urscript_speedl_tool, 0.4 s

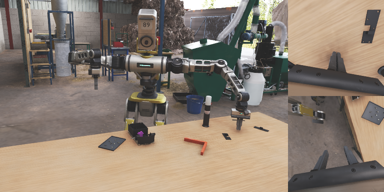R -295 381 1495, 0 100 1, 19 1 -98, 50. L 629 614 1435, 1 100 -1, -97 1 26, 2. Base. Camera 643, 1 28 96, 100 -3 0

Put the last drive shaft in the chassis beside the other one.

speedl(in_tool([0.000, 0.000, 0.000, 0.00, 0.00, 0.00]), a=5) # right
rq_move(139) # right
speedl(in_tool([0.004, 0.004, -0.153, 0.00, 0.00, 0.07]), a=5) # left
rq_move(255) # left
set_base([0.000, 0.000, 0.000])
